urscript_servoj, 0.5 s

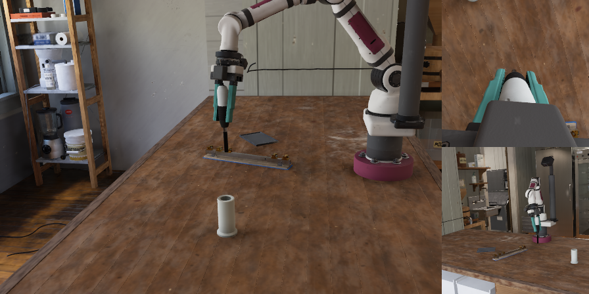R joints -20 31 80 -8 70 -70, 448 205 218, 9 22 -97, 91 -42 -1, 30. Camera 206 1356 516, 20 -93 -31, -98 -20 -4
servoj([-0.3428, 0.5479, 1.4035, -0.1327, 1.2188, -1.2207])
rq_move(159)

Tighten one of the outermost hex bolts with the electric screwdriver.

servoj([-0.1024, 0.3510, 1.7665, -0.0285, 1.0914, -1.4942])
rq_move(255)
